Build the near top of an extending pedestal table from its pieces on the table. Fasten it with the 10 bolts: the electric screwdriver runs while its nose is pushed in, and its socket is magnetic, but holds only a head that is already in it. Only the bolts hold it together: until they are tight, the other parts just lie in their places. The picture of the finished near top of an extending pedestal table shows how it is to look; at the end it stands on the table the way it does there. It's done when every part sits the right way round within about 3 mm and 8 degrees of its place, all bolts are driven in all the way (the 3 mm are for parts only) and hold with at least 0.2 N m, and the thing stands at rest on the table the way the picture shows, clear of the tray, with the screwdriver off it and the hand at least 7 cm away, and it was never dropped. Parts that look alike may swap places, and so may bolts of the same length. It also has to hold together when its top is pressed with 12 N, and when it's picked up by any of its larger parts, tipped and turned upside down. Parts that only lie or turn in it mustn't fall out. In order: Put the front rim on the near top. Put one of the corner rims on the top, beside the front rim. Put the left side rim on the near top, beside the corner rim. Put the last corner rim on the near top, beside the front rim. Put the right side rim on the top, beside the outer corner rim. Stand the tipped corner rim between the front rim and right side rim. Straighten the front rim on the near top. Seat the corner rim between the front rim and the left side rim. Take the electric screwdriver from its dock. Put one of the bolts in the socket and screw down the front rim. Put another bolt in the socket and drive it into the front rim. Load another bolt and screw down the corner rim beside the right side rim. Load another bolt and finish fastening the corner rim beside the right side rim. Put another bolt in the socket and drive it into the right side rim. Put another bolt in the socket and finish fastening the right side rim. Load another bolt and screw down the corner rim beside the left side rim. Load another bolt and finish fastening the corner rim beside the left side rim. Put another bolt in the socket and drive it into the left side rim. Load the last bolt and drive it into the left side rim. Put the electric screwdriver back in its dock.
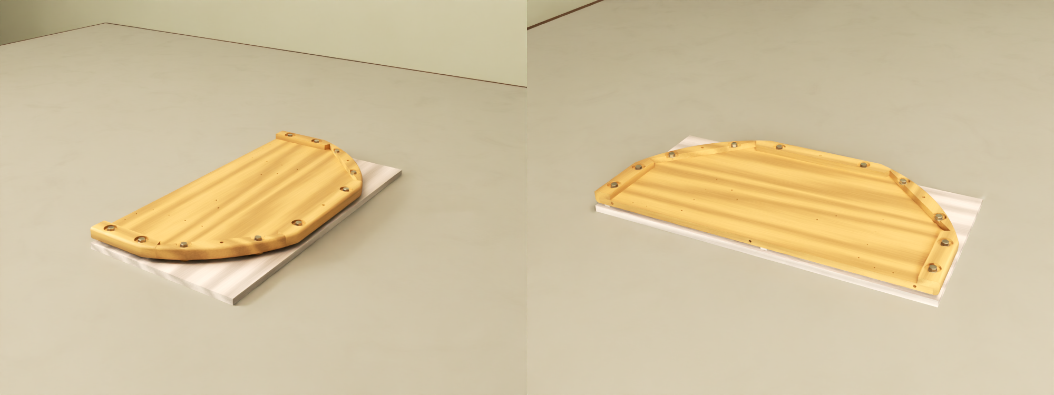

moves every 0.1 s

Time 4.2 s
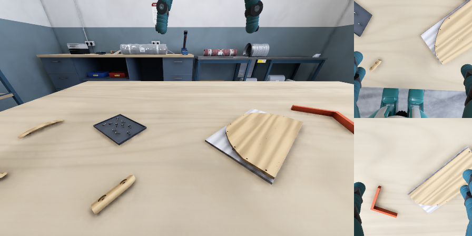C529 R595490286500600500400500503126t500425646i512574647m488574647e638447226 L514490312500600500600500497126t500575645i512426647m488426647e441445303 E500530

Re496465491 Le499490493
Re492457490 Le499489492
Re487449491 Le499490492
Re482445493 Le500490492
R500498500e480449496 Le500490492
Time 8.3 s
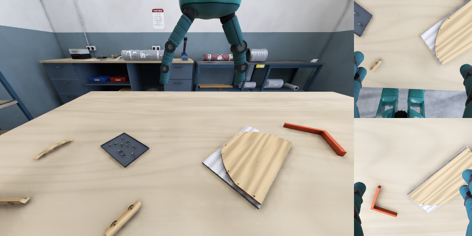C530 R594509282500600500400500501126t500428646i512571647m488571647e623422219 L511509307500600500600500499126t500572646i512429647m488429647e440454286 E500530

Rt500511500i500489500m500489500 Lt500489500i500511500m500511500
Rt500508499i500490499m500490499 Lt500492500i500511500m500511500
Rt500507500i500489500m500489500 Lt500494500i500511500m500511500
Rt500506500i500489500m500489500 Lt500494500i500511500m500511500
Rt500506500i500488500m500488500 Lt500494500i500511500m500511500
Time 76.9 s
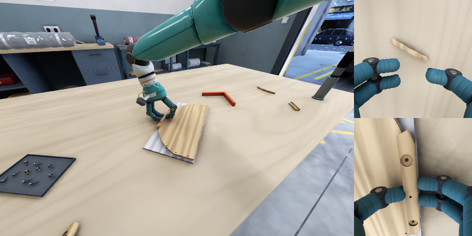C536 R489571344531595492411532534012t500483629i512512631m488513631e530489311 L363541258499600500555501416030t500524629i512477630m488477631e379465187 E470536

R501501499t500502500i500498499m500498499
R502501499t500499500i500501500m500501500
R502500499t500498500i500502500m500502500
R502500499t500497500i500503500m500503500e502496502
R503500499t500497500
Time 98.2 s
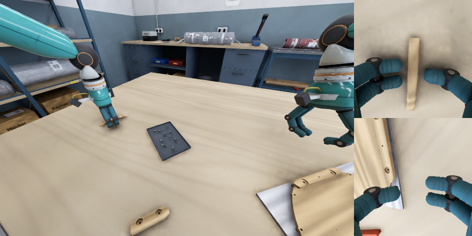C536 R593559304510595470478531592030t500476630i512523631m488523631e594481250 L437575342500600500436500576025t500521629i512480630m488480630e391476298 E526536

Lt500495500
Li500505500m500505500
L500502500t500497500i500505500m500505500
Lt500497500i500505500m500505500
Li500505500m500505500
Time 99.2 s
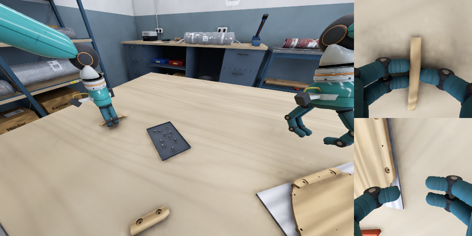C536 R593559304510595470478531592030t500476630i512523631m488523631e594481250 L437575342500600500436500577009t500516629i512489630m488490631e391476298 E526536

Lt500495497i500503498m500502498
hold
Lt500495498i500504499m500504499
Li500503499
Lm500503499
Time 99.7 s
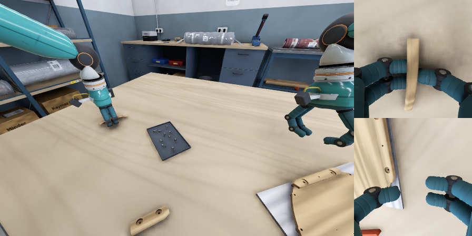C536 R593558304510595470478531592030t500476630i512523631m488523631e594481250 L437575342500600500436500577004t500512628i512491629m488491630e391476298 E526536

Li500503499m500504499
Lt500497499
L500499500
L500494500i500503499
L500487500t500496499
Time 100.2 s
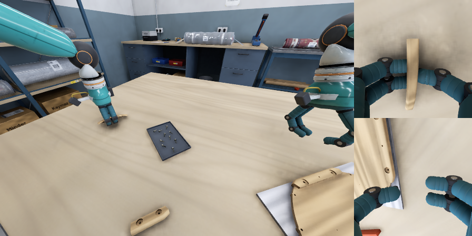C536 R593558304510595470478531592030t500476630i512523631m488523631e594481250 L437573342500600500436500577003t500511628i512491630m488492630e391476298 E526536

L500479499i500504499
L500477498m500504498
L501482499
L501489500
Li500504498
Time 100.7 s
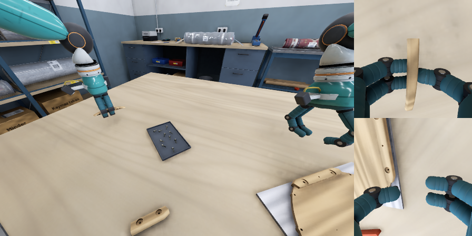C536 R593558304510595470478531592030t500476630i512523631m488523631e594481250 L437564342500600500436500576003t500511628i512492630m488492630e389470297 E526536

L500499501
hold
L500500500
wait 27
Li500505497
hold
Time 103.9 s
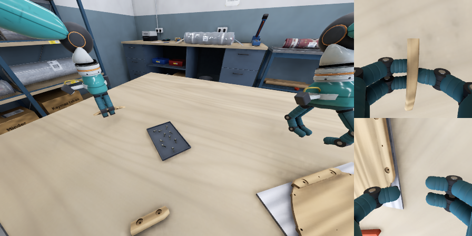C536 R593558304510595470478531592030t500476630i512523631m488523631e594481250 L437564342500600500436500576003t500511628i512492630m488492630e389470297 E526536

R498499499501499501500 L502500498500498500500
R495498497502497504500 L508500495499492499500
R489497493504495508500 L517499491497483497500i500504498e504499503
R482494488507492514500 L529497486495472495500
R476491485510489518500 L537496482493464494500
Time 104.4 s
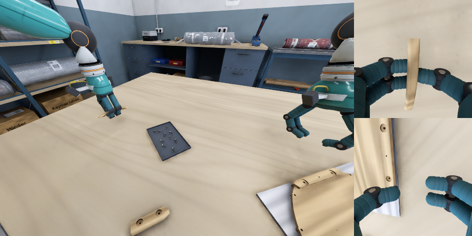C536 R588557301501597477467522592030t500476630i512523631m488523631e602480244 L444564338505600497418506557002t500511628i512492630m488492630e390470298 E526536

R472491484512487519500 L540497479491460494500
R471491484513486519500 L539498479490459494500
R471492485514486518500 L538498479488459495500
R472494485516487517500 L538497479487460496500e510505507
R473494484517487517500 L541497479486460497500
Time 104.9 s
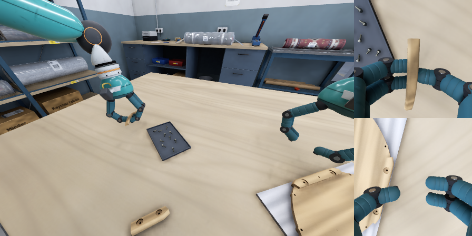C536 R573553293474596496444488582030t500476630i512523631m488523631e617483226 L464563327520597488402519490002t500511628i512492630m488492630e395474301 E526536

R473494483518487516500e516509466 L542497478484460497500
R473493484519488515500 L541497479483461498500
R473492484519488515500 L540499480482462499500
R473493483520489514500 L539500481480462500500
R472494484521490512500 L539499482479462501500
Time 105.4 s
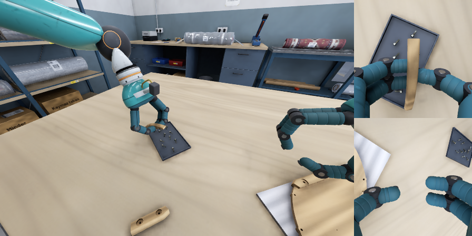C536 R555548284443580521437442552030t500476630i512523631m488523631e624489207 L490561315537590478443503418002t500511628i512492630m488492630e403480305 E526536

R471496486520491510500 L540499481478463501500e518510507
R472500490516493509500 L541498480477465502500
R475507498511496506500 L541497480476465503500
R481510503506498503500 L540497481475466503500
R487510503 L539497482473467504500
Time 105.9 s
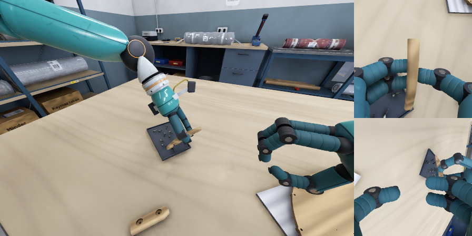C536 R541549281431564533442423527030t500476630i512523631m488523631e622499200 L513560304552580470507461408002t500511628i512492630m488492630e414487309 E526536

R493507502 L539497481472468505500e523510505
R497503501 L541496481471469505500
L540497482472472505500
R500500500 L534498483475476505500
L525498486480482505500
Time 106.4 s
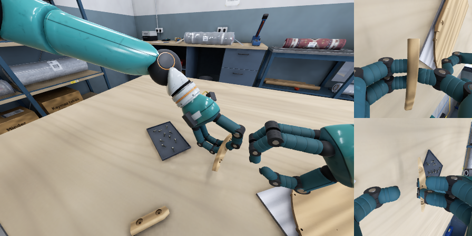C536 R539551281430564533442423527030t500476630i512523631m488523631e621500201 L535558293564567463552427456002t500511628i512492630m488492630e427493310 E526536

L516499491486488503500
L509500496492493501500
L504500498
hold
hold
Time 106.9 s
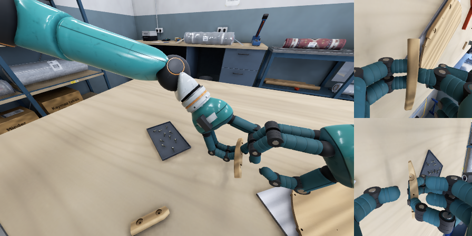C536 R539551281430564533442423527030t500476630i512523631m488523631e621500201 L540557291567564461558423474002t500511628i512492630m488492630e431495310 E526536

hold
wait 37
R499502501
R496504502
R493508504501500501500
R491511507502501502500e494508506
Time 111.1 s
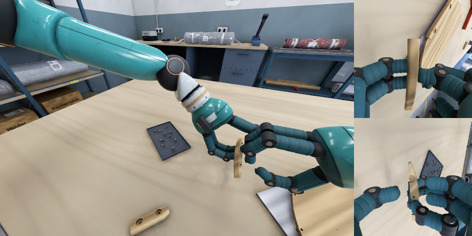C536 R537553282430563533443423526030t500476630i512523631m488523631e620502202 L540557291567564461558423474002t500511628i512492630m488492630e430495310 E526536

R491511507
R492507506
R494506504
R495503503
R497502502
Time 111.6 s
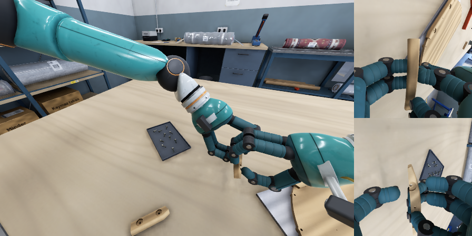C536 R533557285429562535444421526030t500476630i512523631m488523631e618505206 L540558291567564461558423474002t500511628i512492630m488492630e430495310 E526536

R499501501
hold
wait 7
Rt500506500i500495500m500495500
hold
Ri500495500m500495500
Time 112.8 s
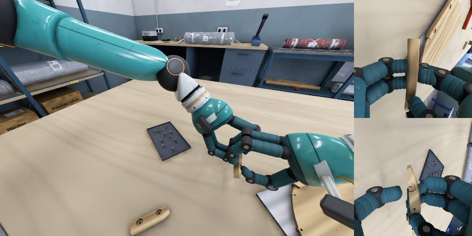C536 R533557285430562535444422526023t500480630i512520631m488520631e617506206 L540557291567564461558423474002t500511628i512492630m488492630e430495310 E526536

Rt500503500i500495500m500494500
Rt500502500i500495500m500495500
Rt500502500i500495500m500494500
Rt500503500i500495500m500494500
Rt500504500i500495500m500500499
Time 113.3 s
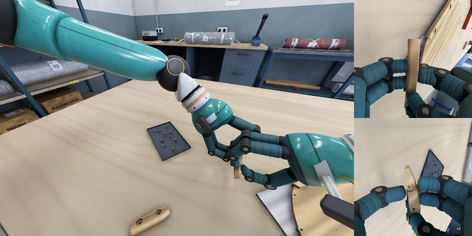C536 R533557285430562535444422526013t500483630i512513631m488514632e617506206 L540558291567564461558423474002t500511628i512492630m488491630e431495310 E526536

Rt500504500i500495500m500501499 Lm500504498
Rt500504500i500495500
Rt500500499i500499499m500498499
Rt500501498i500498498m500496499
Rt500503497i500497497m500495498
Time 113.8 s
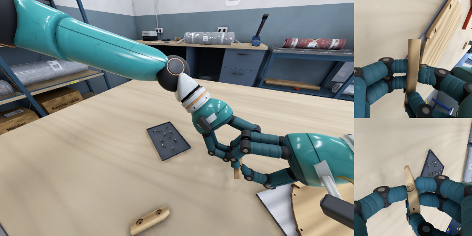C536 R533557285430562535444422526009t500486630i512510631m488514631e617506206 L540558291567564461558423474002t500511628i512492630m488491631e430495310 E526536

Rt500505497i500496497
hold
Rm500496499
Lt500497499i500502499m500503499
Rm500495498 Lt500499500i500501500m500501500
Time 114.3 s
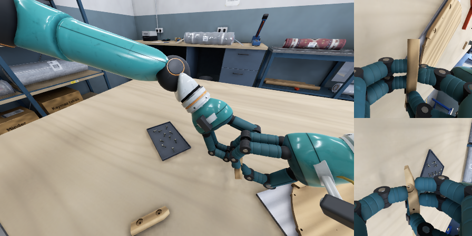C536 R533557285430562535444422526007t500487629i512509630m488513631e617506206 L540558291567564461558423474003t500511629i512492630m488491631e431495310 E526536

Ri500496499 Lt500501500i500499500m500499500
Lt500503500i500498500m500497500
Rm500496498 Lt500504499i500497499m500496499
Lt500506500i500493499m500493499
Lt500511502i500485500m500488500
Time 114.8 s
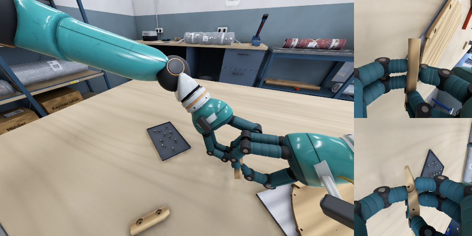C536 R533557285430562535444422526007t500487629i512509631m488513630e617506206 L540558291567564461558423474013t500517628i512487630m488486630e431495310 E526536

Ri500496498 Li500488500
Lt500506501m500493500
hold
Lt500500499
Li500500501
Rt500504498
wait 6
E494500
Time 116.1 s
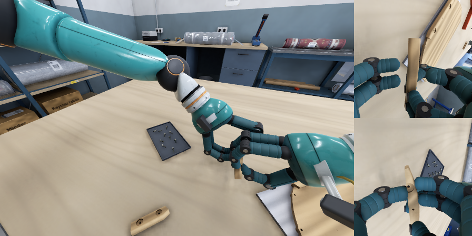C536 R533557285430562535444422526007t500487629i512509631m488513630e617506206 L540557291567564461558423474030t500524629i512477631m488477631e430495310 E526536

E475500
E445500
E411500
E383500
E365500
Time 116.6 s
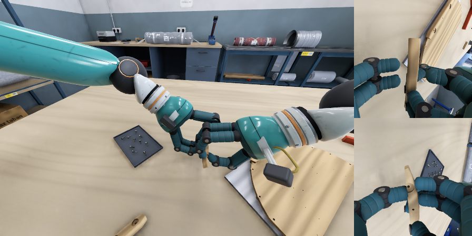C536 R514554291423562516439422511007t500487629i512509631m488513630e616502236 L520554298574564479563423489030t500524629i512477631m488477631e409492289 E507536

E358500
E364500
E382500
E410500
E445500
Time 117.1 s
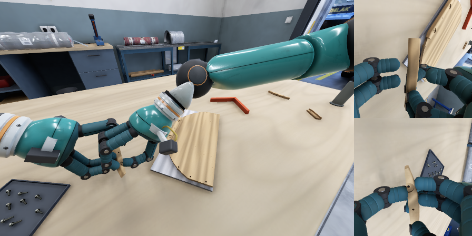C536 R470554282432562462447422468007t500487629i512509631m488513630e583503307 L469555291570564533555423533030t500524629i512477631m488477631e391493212 E469536

hold
hold
hold
Rt500503499
hold
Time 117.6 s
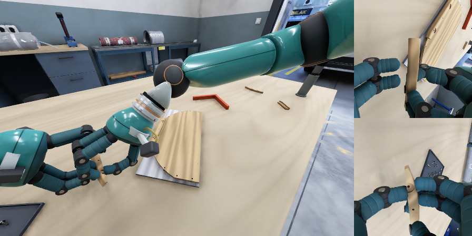C537 R461557280438562452452422461007t500486629i512509631m488513630e569505321 L459557289564564543549423541030t500524629i512477631m488477631e394495199 E461536

hold
Rt500504498
Rm500496498
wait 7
R502499501 L498499499
R506495505 L495496497
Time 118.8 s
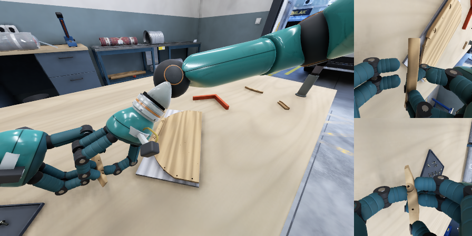C537 R461556280438562452452422461007t500486630i512509631m488512630e570505321 L459557289564564543549423541030t500524629i512477631m488477631e394495198 E461536

R510493512498502496500 L490490493500500501500
R514493522494507487500i500496497 L484484487500502503500e490480487
R518495531491512479500 L479481483500505508500
R519499538490516474500 L479484480501509515500
R519502542490518471500i500496498 L481487480501513520500
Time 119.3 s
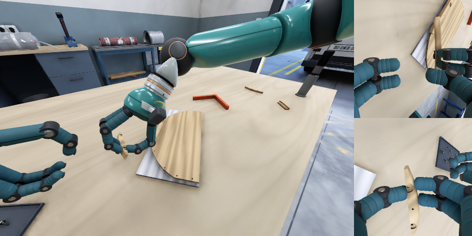C536 R470554294449573454426435480007t500486630i512509630m488512630e572496325 L449549281558571539562430536030t500524629i512477631m488477631e389483193 E461536

R518504544491520470500 L482488480500516522500
R516504544493521471500 L481489479499517522500
R513504543496522471500e480481508 L481489478498517522500
R513504542497523471500 L481490479497518521500
R515504542499524472500 L481491480496519520500
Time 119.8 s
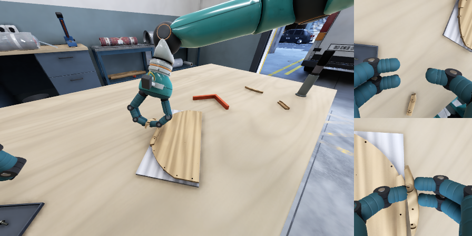C536 R478556316474587459404479518007t500486630i512509630m488512630e564485329 L439544270536590525590460515030t500524629i512477631m488477631e387467192 E461536

R516505542501524473500 L480490480495519519500
R515505542503525474500 L480490479494519518500
R514505542505525474500 L481491479493519517500
R514506541507525474500 L484491483493516514500
R513509535508523477500 L488493488494513511500e503486506
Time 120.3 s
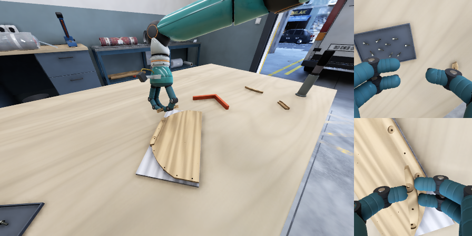C536 R488559342506595469429526566007t500486630i512509630m488512630e549482329 L427538257507600505598494480030t500524629i512477631m488477631e388457193 E461536

R510514526507517484500 L493495492496509507500
R507516516505510491500i500497499 L497497495497505504500
R505514508503505496500
R502509503502501499500
R501505501i500496498
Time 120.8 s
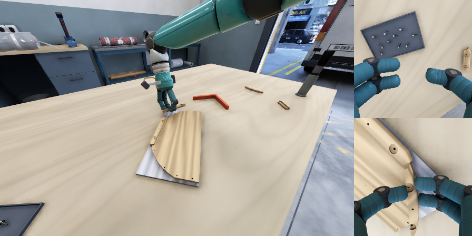C537 R492566350517595474447531579007t500486630i512509630m488512630e542485327 L425537255500600500596500471030t500524629i512477631m488477631e388454194 E461536

hold
L500500500
hold
hold
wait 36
R500503501500500499500
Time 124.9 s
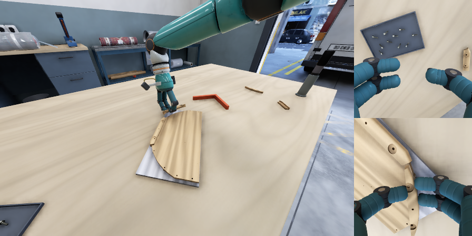C537 R492567350517595475447530579007t500486630i512509630m488512630e542485327 L425537255500600500596500471030t500524629i512477631m488477631e388454194 E461536

R500505501
R500507501500500499500
R501507501
R501506500
R501505500
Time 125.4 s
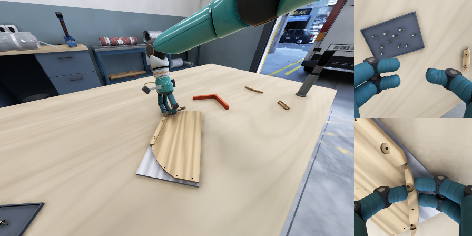C537 R493570350518595475447531579007t500486630i512509630m488512630e540487326 L425537255500600500596500471030t500524629i512477631m488477631e388454194 E461536

R500503499e497498499
R500502499
R499500499500499500500
R501502497
hold
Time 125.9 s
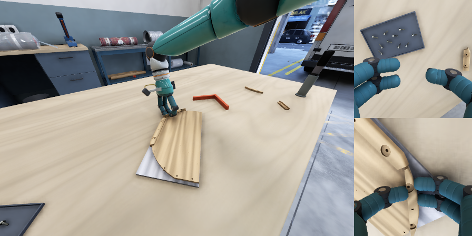C536 R493571350518595475447531579005t500487629i512508630m488511630e539487326 L425537255500600500596500471030t500524629i512477631m488477631e389455194 E461536

Rt500505497i500496498m500496498
R500500500t500504498m500496499
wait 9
Rm500496498
hold
hold
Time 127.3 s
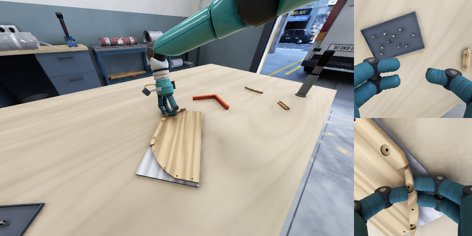C537 R493571350518595475447531579004t500488629i512508630m488511630e539487326 L425537255500600500596500471030t500524629i512477631m488477631e389455194 E461536

hold
hold
R500501501
R499501502
R499501502
Rt500503499
